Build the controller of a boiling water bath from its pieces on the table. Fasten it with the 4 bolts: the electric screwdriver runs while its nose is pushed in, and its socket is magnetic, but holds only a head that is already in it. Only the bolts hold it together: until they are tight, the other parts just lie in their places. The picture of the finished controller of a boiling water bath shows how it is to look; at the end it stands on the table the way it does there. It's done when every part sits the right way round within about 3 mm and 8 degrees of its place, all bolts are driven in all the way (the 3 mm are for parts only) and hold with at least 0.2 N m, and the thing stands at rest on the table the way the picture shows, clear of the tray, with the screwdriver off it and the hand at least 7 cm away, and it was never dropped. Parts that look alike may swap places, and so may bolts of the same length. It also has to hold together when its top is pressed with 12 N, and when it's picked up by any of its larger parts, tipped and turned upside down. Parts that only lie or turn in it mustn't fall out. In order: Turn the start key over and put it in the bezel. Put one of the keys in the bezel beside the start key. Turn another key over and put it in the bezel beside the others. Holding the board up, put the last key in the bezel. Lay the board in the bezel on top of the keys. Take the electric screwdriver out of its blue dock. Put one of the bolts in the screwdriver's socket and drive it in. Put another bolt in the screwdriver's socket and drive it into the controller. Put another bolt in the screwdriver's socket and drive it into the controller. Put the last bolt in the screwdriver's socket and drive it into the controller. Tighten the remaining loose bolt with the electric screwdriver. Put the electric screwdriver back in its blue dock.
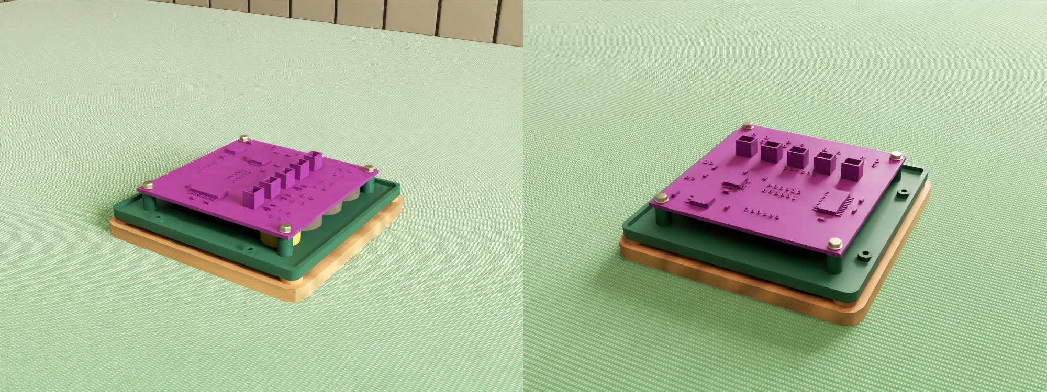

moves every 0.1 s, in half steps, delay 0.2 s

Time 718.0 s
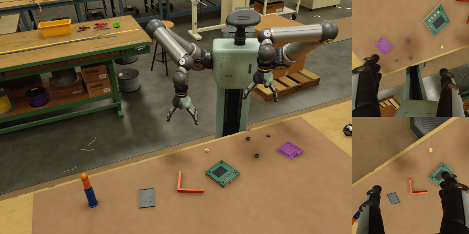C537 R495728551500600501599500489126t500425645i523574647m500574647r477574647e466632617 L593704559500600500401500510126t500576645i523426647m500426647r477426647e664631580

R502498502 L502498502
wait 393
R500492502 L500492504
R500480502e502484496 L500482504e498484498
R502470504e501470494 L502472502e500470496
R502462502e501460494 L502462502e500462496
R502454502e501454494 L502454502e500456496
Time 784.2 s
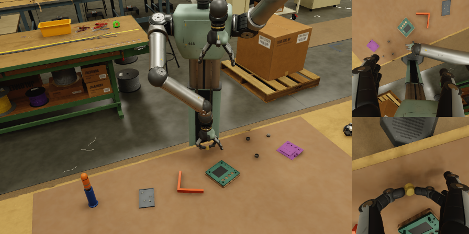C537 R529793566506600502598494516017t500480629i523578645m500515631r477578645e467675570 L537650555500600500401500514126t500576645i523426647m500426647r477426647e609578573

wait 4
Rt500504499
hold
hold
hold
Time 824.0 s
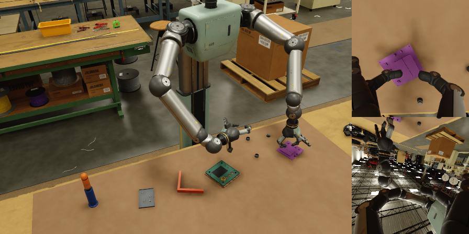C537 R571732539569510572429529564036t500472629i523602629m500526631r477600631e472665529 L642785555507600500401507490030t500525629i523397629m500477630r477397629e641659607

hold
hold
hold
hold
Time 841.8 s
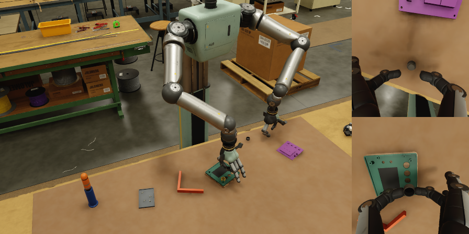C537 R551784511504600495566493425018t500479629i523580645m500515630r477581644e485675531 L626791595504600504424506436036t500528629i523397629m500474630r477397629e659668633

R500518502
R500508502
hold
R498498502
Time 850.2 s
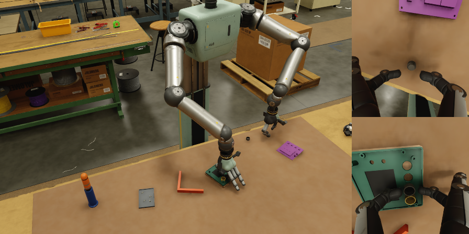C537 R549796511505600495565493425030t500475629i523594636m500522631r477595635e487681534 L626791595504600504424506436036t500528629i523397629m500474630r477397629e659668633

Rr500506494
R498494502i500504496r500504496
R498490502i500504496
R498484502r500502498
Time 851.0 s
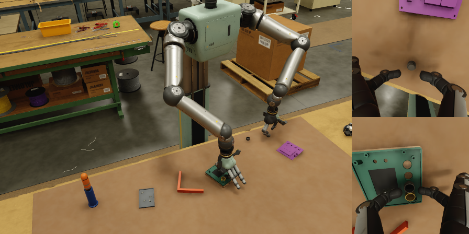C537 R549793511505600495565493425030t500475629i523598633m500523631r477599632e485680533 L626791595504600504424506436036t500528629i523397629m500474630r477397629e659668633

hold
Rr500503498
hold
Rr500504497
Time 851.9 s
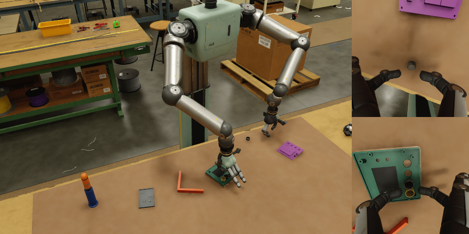C537 R549791511505600495565493425030t500475629i523598633m500523631r477601631e485679533 L626791595504600504424506436036t500528629i523397629m500474630r477397629e659668633

hold
hold
Rr500502498
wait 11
L500502502
L500516502
L498528502
R500498502 L498530502
L500526502
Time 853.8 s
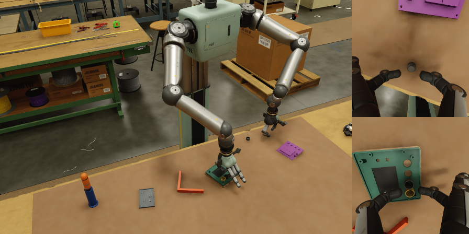C537 R549791511505600495565493425030t500475629i523598633m500523631r477601631e485679533 L626793595504600504424506436036t500528629i523397629m500474630r477397629e658669632

L500522502
L498516504
hold
hold
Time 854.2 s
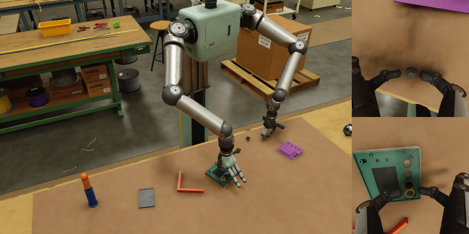C537 R549791511505600495565493425030t500475629i523598633m500523631r477601631e485679533 L626800596504600504424506436036t500528629i523397629m500474630r477397629e656673632

L500500502
Lt500496500m500502500
Lt500493500m500505500
Lt500494500
Lm500505500
Lm500505500
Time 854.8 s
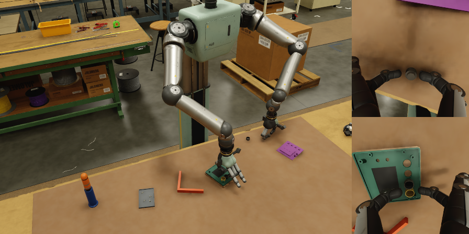C537 R549791511505600495565493425030t500475629i523598633m500523631r477601631e485679533 L626800596504600504423506436031t500525629i523397629m500476630r477397629e656673632

Lt500498500m500504500
Lt500498500m500505500
Lt500497500m500505500
Lt500501500m500501500
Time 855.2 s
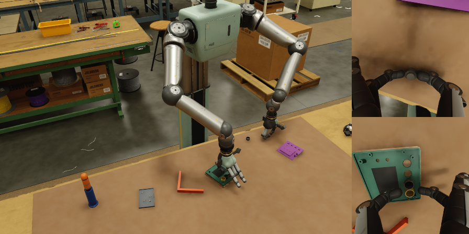C537 R549791511505600495565493425030t500475629i523598633m500523631r477601631e485679533 L626800596504600504424506436022t500521629i523397629m500482630r477397629e656673632

Lt500499499i500502502m500503498r500502502
L500498502t500497498i500506505m500505497r500506505
L498492502i500506505
L498484502t500496499i500506505m500506498r500506505
L498476502t500496499i500506505r500506505
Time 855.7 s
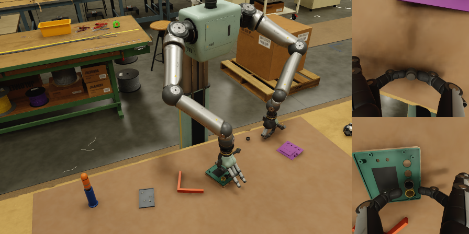C537 R549791511505600495565493425030t500475629i523598633m500523631r477601631e485679533 L626800596504600504424506436019t500521629i523399631m500484630r477399631e656673632

L500474502i500507505r500506505
L498478502i500507505r500507505
L498484502i500507504
Li500507504
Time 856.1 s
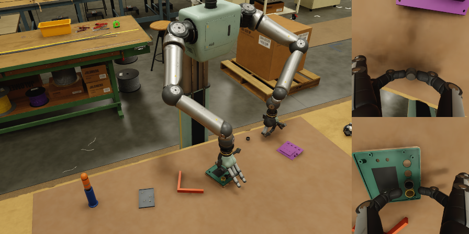C537 R549791511505600495565493425030t500475629i523598633m500523631r477601631e485679533 L626796596505600504423506436018t500520629i523407637m500484630r477407637e657671632

Lr500502501
Li500506503r500502501
Lr500502501
L500498502i500504502r500503502
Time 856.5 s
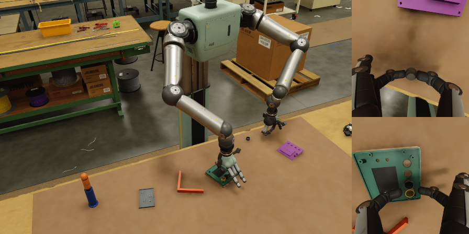C537 R549791511505600495565493425030t500475629i523598633m500523631r477601631e485679533 L625794596504600504424506436018t500520629i523416642m500484630r477412641e658670633

Li500504502r500503502
hold
Lr500501500
Lr500499499
Lr500500499
Lr500503501
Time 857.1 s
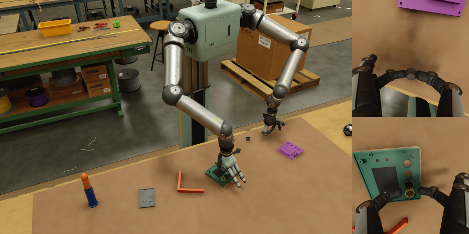C537 R549791511505600495565493425030t500475629i523598633m500523631r477601631e485679533 L625794596504600504424506436018t500520629i523422645m500484630r477416643e658670633

Lr500504502
Lr500505502
Lr500504502
hold
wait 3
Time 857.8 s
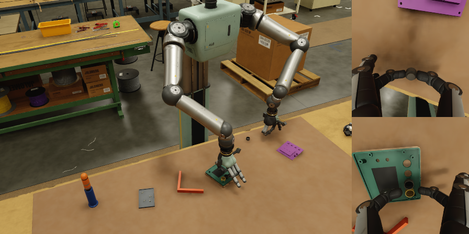C537 R549791511505600495565493425030t500475629i523598633m500523631r477601631e485679533 L626794596504600504424506436018t500520629i523422645m500484630r477422645e658670633

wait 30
R498492502 L498494502
R498476502 L498480502
R502456504502502498500t500498500m500503499 L498460500
R507436511507506489500 L494438497
R512426521516510476500t500498500m500503500 L485424488497498506500
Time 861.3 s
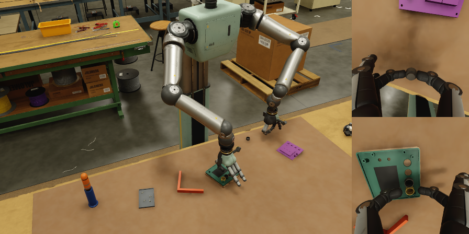C537 R549789511505600495565493425030t500475629i523598633m500523631r477601631e484678532 L625792596505600504423506436018t500520629i523422645m500484630r477422645e659669633

R517430530526516463500 L471426473486494524500
R522434538535520452500e423484512 L460432460476492539500
R526434539541520449500 L457440452473490545500
R527434541545518451500 L454446447473490545500
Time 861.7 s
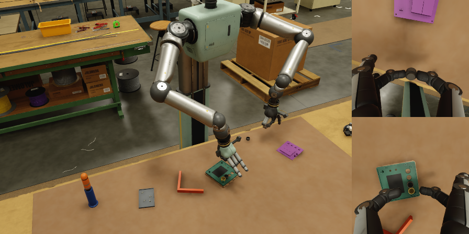C537 R553773516526596508556491418035t500473629i523598633m500526631r477601631e472673532 L621776591493600497426493434018t500520629i523422645m500484630r477422645e664661637

R527436541547518453500 L450452445473492545500
R526436539547516453500 L450452443473492547500
R529436541549514452500 L448452443475492547500
R531438541551512454500 L446450443475492547500
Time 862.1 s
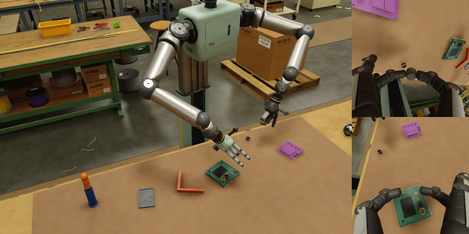C537 R560758525560574530542503409035t500473629i523598633m500526631r477601631e457672537 L609764579462589476439456434018t500520629i523422645m500484630r477422645e669660650

R531438543556508456500 L446450445475492549500
R531440543554506458500 L446452447477492549500
R531444541550504462500e508542519 L444452444477492549500e483544496
R526454533543502469500 L444452444477494549500
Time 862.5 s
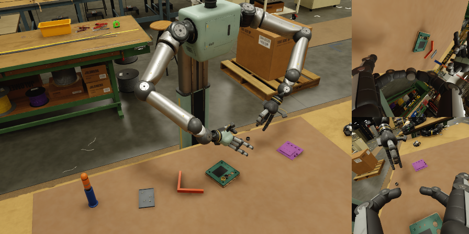C537 R567743534581536546540525412035t500473629i523598633m500526631r477601631e452677542 L597753566436565459463428442018t500520629i523422645m500484630r477422645e669665656

R517468524532500476500 L444452444479496549500
R508480517518500484500 L446454443479496547500
R503490508509500493500 L452458449480496542500
L459466458484498536500
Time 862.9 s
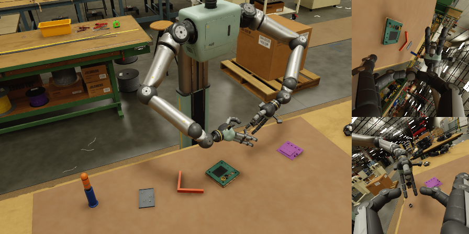C537 R571734540586505551545540420035t500473629i523598633m500526631r477601631e454685546 L584742553420532449495412453018t500520629i523422645m500484630r477422645e664676654

L471476473489498525500
L483484488494498515500
L494492497497498508500
hold
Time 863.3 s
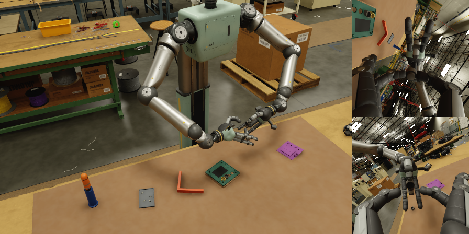C537 R571733540586502551546541421035t500473629i523598633m500526631r477601631e454687547 L577735544416507446516409463018t500520629i523422645m500484630r477422645e656687649

hold
hold
hold
hold
R500498504
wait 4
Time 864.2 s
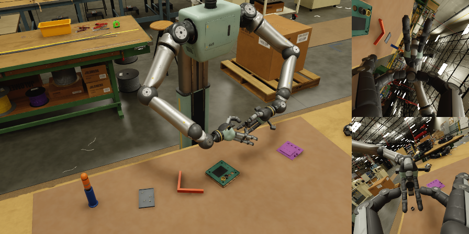C537 R572733540586502551546541421035t500473629i523598633m500526631r477601631e454687547 L576734544416505445519409463018t500520629i523422645m500484630r477422645e655688649

hold
hold
hold
Lm500506497
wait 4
R502498504
R511502511
R522504520
R524504522498498500500
R522502516
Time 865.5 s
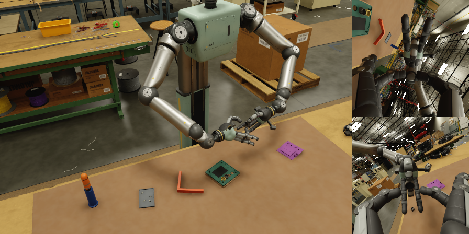C537 R573734541586502551546541421035t500473629i523598633m500526631r477601631e455687547 L576734544416505445519409463018t500520629i523422645m500484630r477422645e655688649

R515500512
R511500513
hold
hold
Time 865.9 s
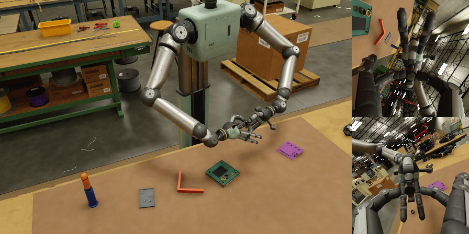C537 R578734545585503552547541422035t500473629i523598633m500526631r477601631e458689547 L576734544416505445519409463018t500520629i523422645m500484630r477422645e655688649

Rt500503500m500498500r500502498
Rt500506500m500495500
Rm500495500
Rm500495500r500502498
Rm500495500
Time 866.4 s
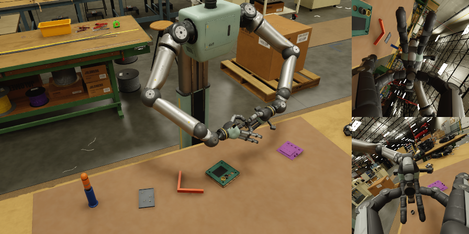C537 R578734545585503552547541421031t500475629i523598633m500524631r477601631e458690547 L576734544416505445519409463018t500520629i523422645m500484630r477422645e655688649

Rt500502500m500495500
Rt500502500m500495500
Rt500503500m500495500
Rt500500499m500498499
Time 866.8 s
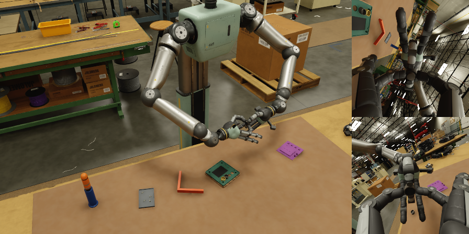C537 R578734545585503552547541421021t500479629i523598633m500518631r477600632e458690547 L576734544416505445519409463018t500520629i523422645m500484630r477422645e655688649

Rt500501498i500503497m500496497r500501499
Rt500503498i500499501m500494496r500497503
Ri500496503r500494505
Rt500504499i500495504m500494498r500493505
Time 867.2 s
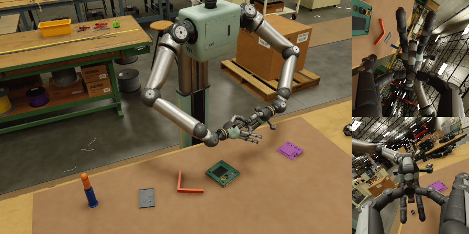C537 R578734545585503552547541421019t500479629i523597634m500516630r477599632e458690547 L576734544416505445519409463018t500520629i523422645m500484630r477422645e655688649

Ri500495504r500493505
Ri500495503
Ri500497502r500494504
Ri500497502
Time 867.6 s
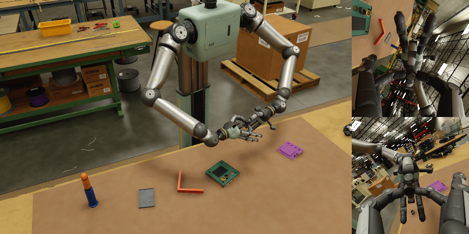C537 R578734545585503552547541421018t500480629i523592638m500516630r477592638e458690547 L576734544416505445519409463018t500520629i523422645m500484630r477422645e655688649

Ri500496503r500495503
Ri500497502 Lt500497499m500505498
Ri500499500 Lt500499499m500502499
Ri500501499r500498501 Lt500501500m500499500
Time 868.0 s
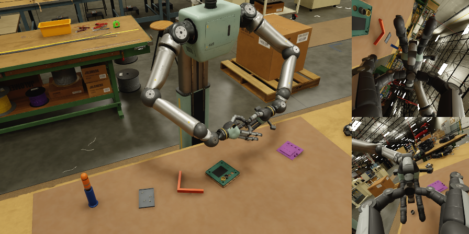C537 R578734545585503552547541421018t500480629i523588641m500516631r477586642e458690547 L576734544416505445519409463018t500520629i523422645m500484630r477422645e655688649

hold
Ri500505497r500498501 Lt500501500m500499500
Rr500498501 Lt500501500
Lt500503500m500497500
Rr500498501 Lt500508501i500493496m500493500r500493496
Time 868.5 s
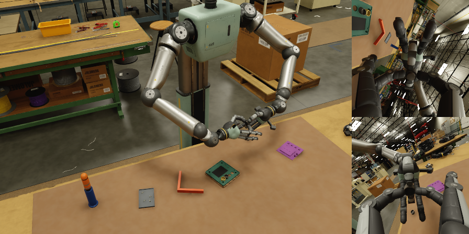C537 R578734545585503552547541421018t500480629i523584643m500516630r477584643e458690547 L576734544416505445519409463021t500521629i523422645m500483630r477422645e655688649

Lt500507500i500486492m500492500r500486492
Lt500504500i500486492r500486492
Rr500499500 Li500487491r500487491
Li500488491r500489492
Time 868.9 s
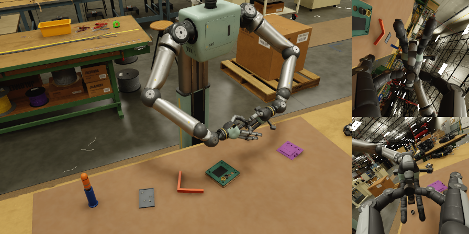C537 R578734545585503552547541421018t500480629i523589640m500516630r477582644e458690547 L576734544416505445519409463032t500527629i523416642m500477631r477416642e655688649

Rr500499500 Li500491493r500491493
Rr500497501 Li500494495
Lr500497497
hold
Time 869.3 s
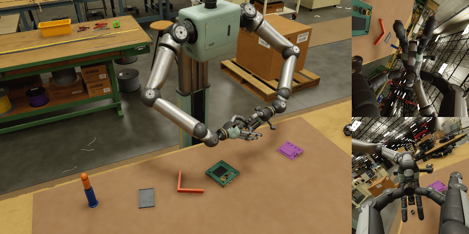C537 R578734545585503552547541421018t500480629i523589640m500516630r477580644e458690547 L576734544416505445519409463036t500528629i523400632m500474631r477401632e655688649

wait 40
L500498504
L509498511
L522496518
L530494521
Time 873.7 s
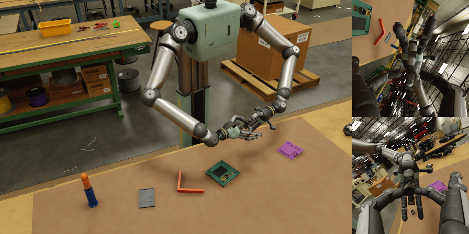C537 R578734545585503552547541421018t500480629i523589640m500516630r477578645e458690547 L576734544416505445519409463036t500528629i523398629m500474631r477398629e655688650

L533494523
L526496521
L520496516
L509496509r500500501
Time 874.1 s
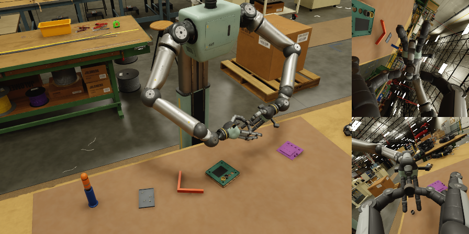C537 R578734545585503552547541421018t500480629i523589640m500516630r477578645e458690547 L582734548416505445519409463036t500528629i523398629m500474631r477398629e658686654

L502498504
Lr500500501
hold
hold
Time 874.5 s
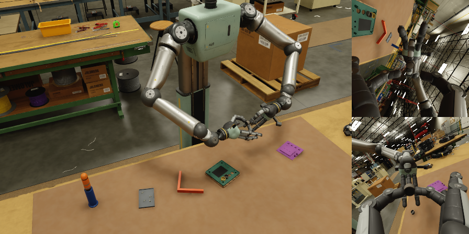C537 R578734545585503552547541421018t500480629i523589640m500516630r477578645e458690547 L585733550416505445519409463036t500528629i523398629m500474631r477397629e659685656

Lr500499499
Lt500502504i500502502m500497504r500501500
Lt500514513i500509508m500485512r500507505
Lt500532517i500519513m500468516r500516511
Lt500539512i500525514m500460511r500521511
